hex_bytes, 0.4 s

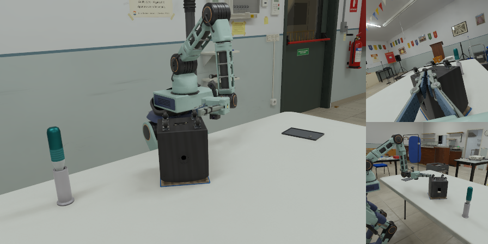R 40 269 1028, -47 -8 -88, -88 1 47, 5. Base. Camera 1216, -1 28 96, 100 5 0

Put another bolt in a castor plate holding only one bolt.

7CE8037FC800800800FFE800800800
